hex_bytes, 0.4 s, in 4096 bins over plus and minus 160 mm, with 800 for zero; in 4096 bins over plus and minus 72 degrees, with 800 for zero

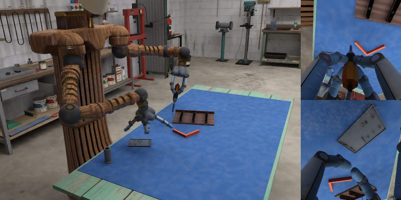R -37 762 1590, 12 94 32, 6 -33 94, 5, tips 0 -12 163, 144 0 160, 0 13 163, -146 0 158. L 166 600 1864, -22 93 -29, 71 36 60, 25, tips 0 21 179, 22 0 178, 0 -23 179, -21 0 178. Base. Camera 866, -1 33 94, 100 3 0

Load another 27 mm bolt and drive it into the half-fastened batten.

7F68158568A48723FFF918008008008008008008008008008008008008DBA597206CB7C0445F3680D801800800800800800800800800800800800800800
